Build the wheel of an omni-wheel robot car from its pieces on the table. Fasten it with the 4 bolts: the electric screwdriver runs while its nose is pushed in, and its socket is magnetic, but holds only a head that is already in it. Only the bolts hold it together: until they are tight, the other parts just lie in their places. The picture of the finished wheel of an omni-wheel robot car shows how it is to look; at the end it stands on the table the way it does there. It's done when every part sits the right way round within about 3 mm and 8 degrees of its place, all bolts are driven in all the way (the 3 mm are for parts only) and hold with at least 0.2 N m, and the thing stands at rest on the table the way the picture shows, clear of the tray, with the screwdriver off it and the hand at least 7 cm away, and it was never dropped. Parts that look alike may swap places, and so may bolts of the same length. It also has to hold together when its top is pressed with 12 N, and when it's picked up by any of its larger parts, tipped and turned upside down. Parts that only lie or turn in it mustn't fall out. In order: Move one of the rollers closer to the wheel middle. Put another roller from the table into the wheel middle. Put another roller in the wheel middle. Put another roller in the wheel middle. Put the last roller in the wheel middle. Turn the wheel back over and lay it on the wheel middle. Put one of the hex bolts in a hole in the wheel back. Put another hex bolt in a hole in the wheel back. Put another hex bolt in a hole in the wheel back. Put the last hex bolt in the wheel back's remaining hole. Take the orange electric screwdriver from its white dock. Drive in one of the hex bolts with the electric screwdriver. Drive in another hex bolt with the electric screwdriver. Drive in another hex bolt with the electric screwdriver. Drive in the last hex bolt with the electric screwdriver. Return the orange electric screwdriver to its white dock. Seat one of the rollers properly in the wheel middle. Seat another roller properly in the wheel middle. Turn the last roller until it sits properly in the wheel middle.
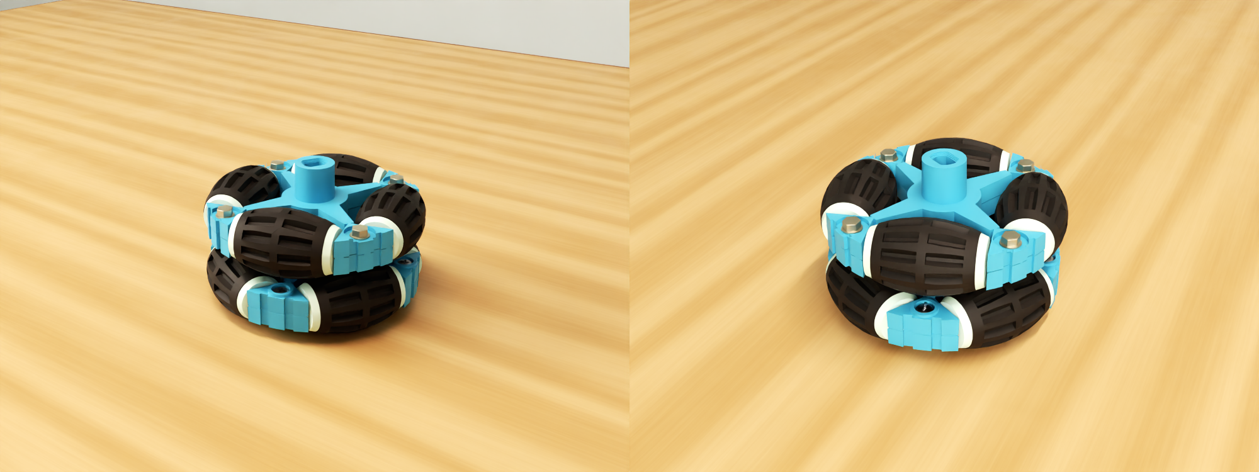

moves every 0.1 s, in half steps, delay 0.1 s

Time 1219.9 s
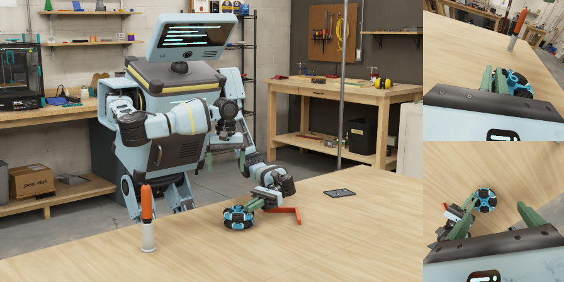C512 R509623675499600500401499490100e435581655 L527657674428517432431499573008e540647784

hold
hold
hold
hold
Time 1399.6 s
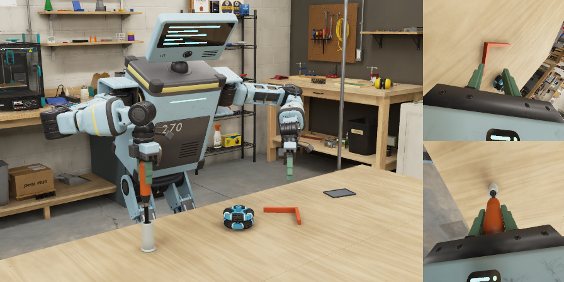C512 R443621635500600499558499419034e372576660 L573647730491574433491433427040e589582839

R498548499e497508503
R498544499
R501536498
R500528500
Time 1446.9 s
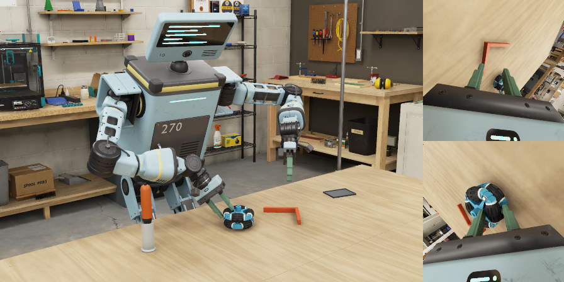C512 R511665685560579492421561511039e408606658 L573647730491574433491433427040e589582839

R500502500
hold
R500500500499500502461
hold
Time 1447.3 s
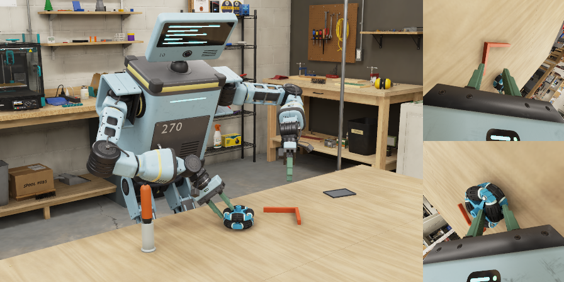C512 R511665685561579492422562511039e408606658 L573647730491574433491433427040e589582839

R500500500500500500500
hold
R500500500501500507500
R500500500502500521500
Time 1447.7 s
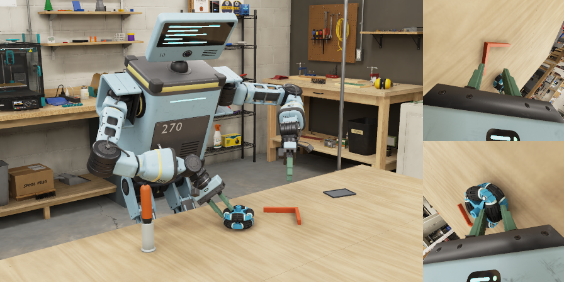C512 R511665685560579492421561511032e408606658 L573647730491574433491433427040e589582839

R500500500504500521500
R500500500501500512500
hold
hold
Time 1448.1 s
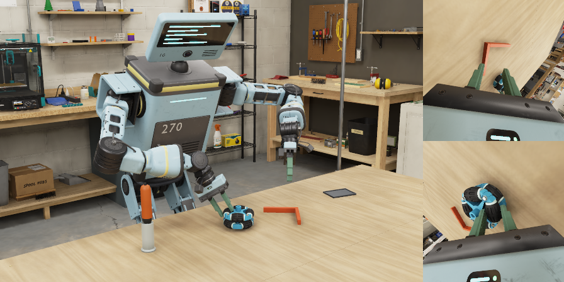C512 R511665685550586493415551511032e414603657 L573647730491574433491433427040e589582839

R500500500500500500514
R500500500500500500507
hold
hold
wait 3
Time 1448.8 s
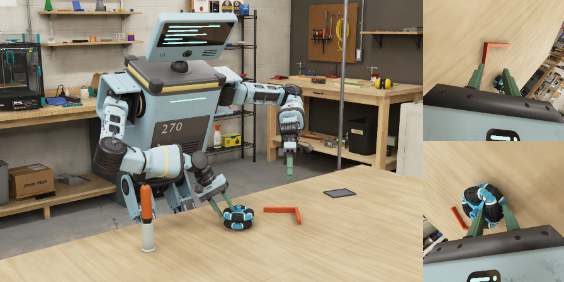C512 R511665685551586493415551511039e414603657 L573647730491574433491433427040e589582839

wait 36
R493488501e496488494
R483472504
R479464502490490502500
R482466501479474504500
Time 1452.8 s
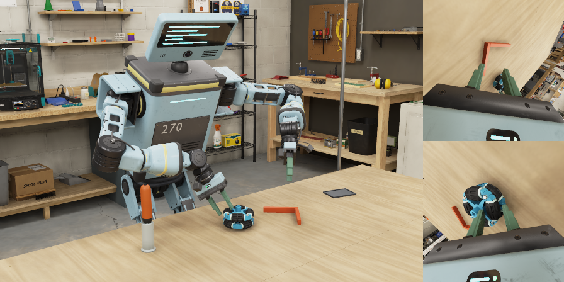C512 R509662686551586493415551511039e412601656 L573647730491574433491433427040e589582839

R487468501467462505500e503460488
R489466500462454507500
R496464500458452510500
R500466500458452512500
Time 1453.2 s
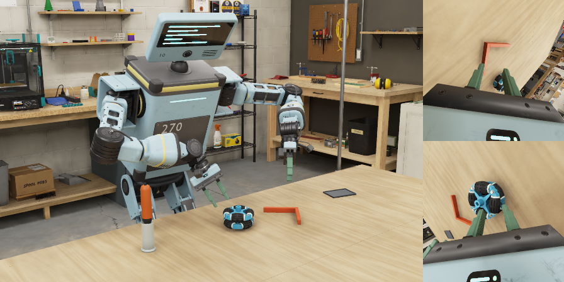C512 R506654686550586487415547477039e412593654 L573647730491574433491433427040e589582839

R509472500459452513500e536450492
R516476498459450515500
R521480498458452516500
R525484498458452516500
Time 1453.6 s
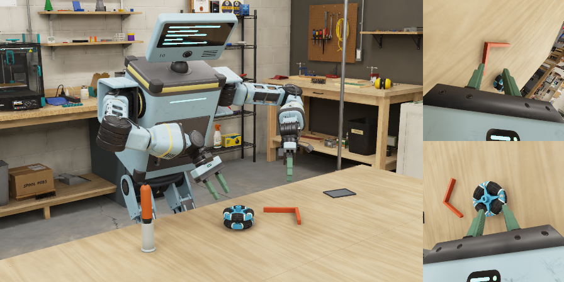C512 R507648686549585478428524435039e420583652 L573647730491574433491433427040e589582839

R527490499460452517500e553456508
R525494498459452519500
R525494498460452522500
R525496498459454524500e556458518
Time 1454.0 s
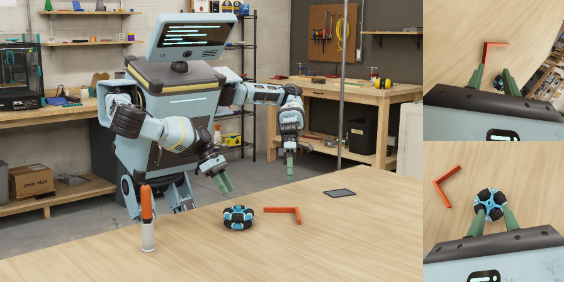C512 R512646685548582469457491410039e431573654 L573647730491574433491433427040e589582839

R526496496459454524500
R525498498461454524500
R523498497462454527500e553456528
R523496497462456527500
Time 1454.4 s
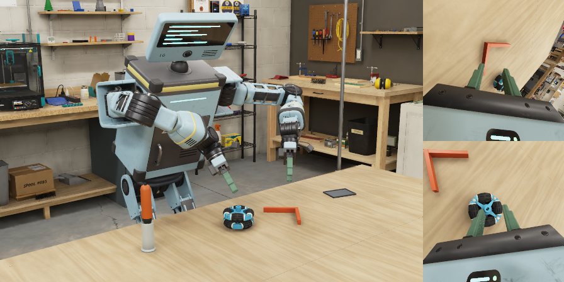C512 R518645685546580460495458410039e443565659 L573647730491574433491433427040e589582839

R523496497461456529500
R525496498460456531500
R525500498462456531500e552464545
R525500498464456532500
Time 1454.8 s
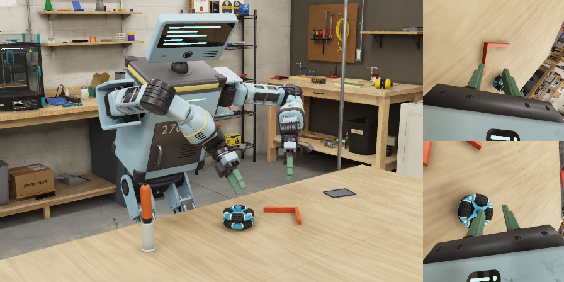C512 R523645684543576452535436431039e455556666 L573647730491574433491433427040e589582839

R525498498463458534500
R523500497462460536500
R523498497464460537500e532498532
R525500498466460537500e522518514
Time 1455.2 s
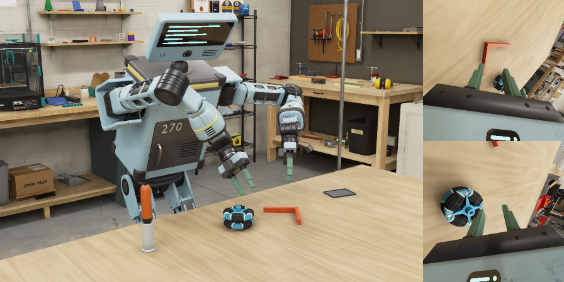C512 R528644682541572444569435468039e465550677 L573647730491574433491433427040e589582839

R525504498465460539500e517532505 Le499504502
R524506500464460541500e514542502
R528498495465462539500e512538503
R522520501468462543500e514556502
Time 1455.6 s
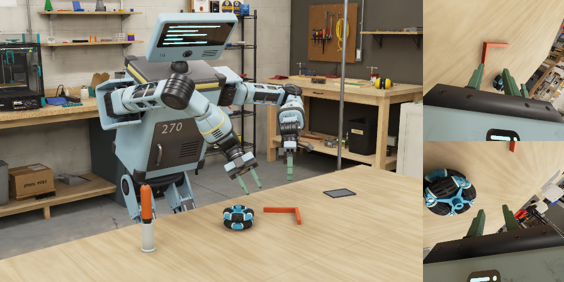C512 R534643682539567437589456508039e469555679 L574646730491574433490432427040e589581839

R519516497466462542500e512550503
R511524494467464545500e514544508
R504532491468466547500e510548507
R504528486467466545500e507544505
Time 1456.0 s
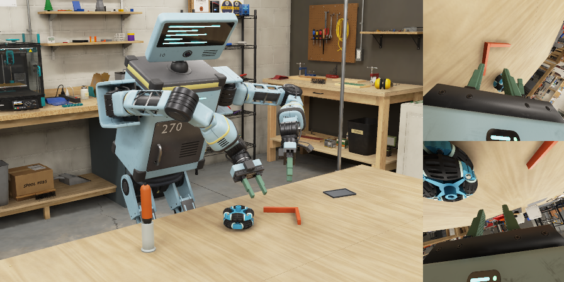C512 R538648681535563431591494540039e472567680 L573647730491574433491433427040e589582839

R500530485471468542500e505540504
R498528484477474538500e503532503
R498522484483482528500
R498524486490488518500e501520503
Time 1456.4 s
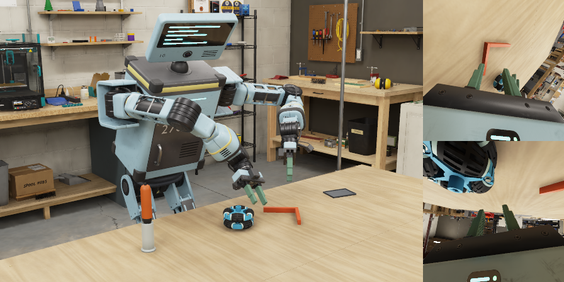C512 R539654678532558425575532557039e474575681 L573647730491574433491433427040e589582839

R500518491494494508500
hold
hold
hold
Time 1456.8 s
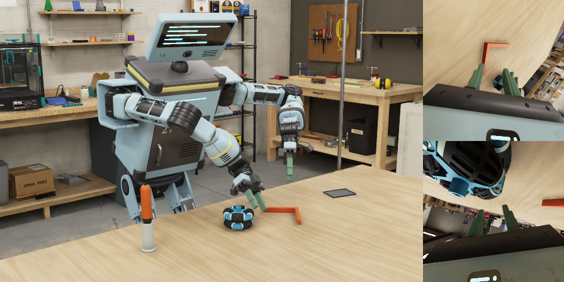C512 R539657676532557424569541560039e474578682 L573647730491574433491433427040e589582839

hold
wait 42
R500492504 L493500495
R501476512 L477502488
R498458514 L463504479
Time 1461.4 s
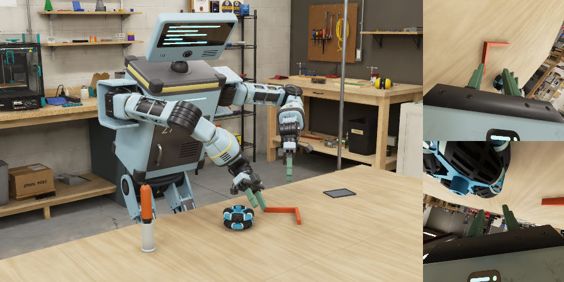C512 R539656676532557424569541559039e474578682 L572647729491574433491433427040e589582838

R489444510 L454504471
R475434498 L442504463
R464426482e463444464 L433504459e510528437
R459424469 L427504457502500501500
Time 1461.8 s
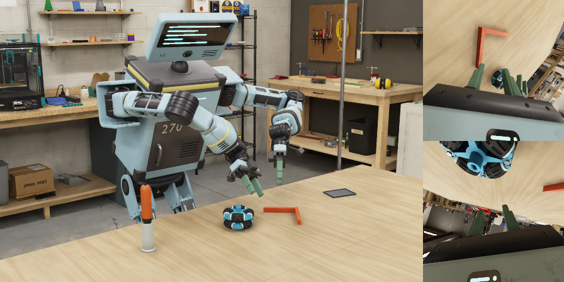C512 R535643677532557424569541560039e472568679 L561648722491574433491433427040e591587830

R453426462 L422506453
R450430459 L422506455
R449432456 L422506455
R451432457 L423510455501500498500
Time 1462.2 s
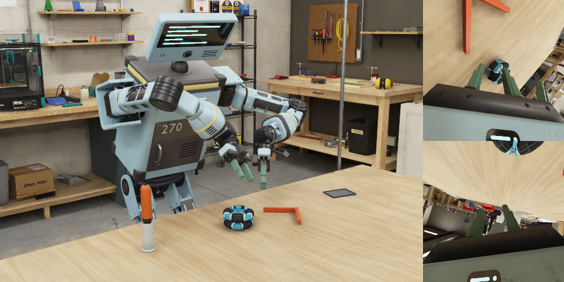C512 R524627669532557424569541560039e460555670 L544649712490575434491433426040e591596813

R450432459 L428514455
R450432459 L436520461
R450430459 L446524470502500501500
R450428459 L460528478
